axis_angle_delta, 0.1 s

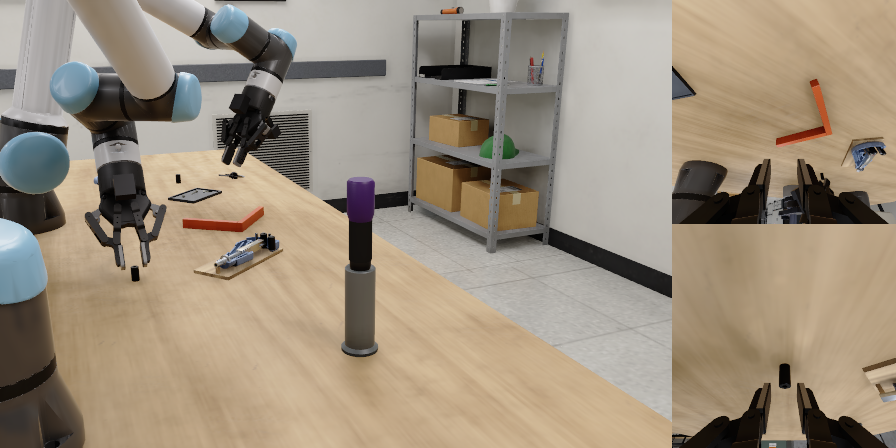R 233 16 806, 0 -58 -82, 100 0 0, 28. L 490 334 896, -49 -29 -82, 50 -87 0, 28. Camera 148 -1066 1163, 37 89 -29, 92 -38 0

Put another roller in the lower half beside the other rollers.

right position: 0.1 0.0 -0.3; rotation: 0.94 -0.26 0.23 0.1
left position: 0.0 0.0 0.0
